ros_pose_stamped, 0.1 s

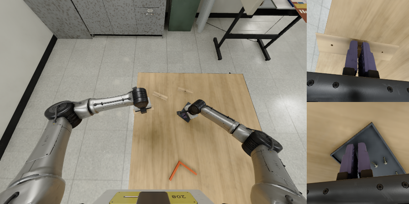R 427 -248 789, -9 20 -98, 92 38 0, 6. L 426 63 962, 0 0 -100, 26 -97 0, 7. Base. Head 0 69. Camera 216 0 1612, 37 0 -93, 0 -100 0
right_pose: {position: {x: 0.4273, y: -0.2484, z: 0.7889}, orientation: {x: -0.553, y: -0.826, z: -0.060, w: 0.093}}
right_gripper: {position: 0.0061}
left_pose: {position: {x: 0.4260, y: 0.0631, z: 0.9622}, orientation: {x: 0.991, y: 0.131, z: -0.002, w: 0.000}}
left_gripper: {position: 0.0066}
base: {forward: 0.0000, left: 0.0000, turn_left: 0.000}
head: {pan: 0.000, tilt: 1.196}

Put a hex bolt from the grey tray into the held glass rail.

right_pose: {position: {x: 0.4272, y: -0.2473, z: 0.7920}, orientation: {x: -0.557, y: -0.824, z: -0.060, w: 0.087}}
right_gripper: {position: 0.0035}
left_pose: {position: {x: 0.4260, y: 0.0631, z: 0.9623}, orientation: {x: 0.991, y: 0.131, z: -0.002, w: 0.000}}
left_gripper: {position: 0.0000}
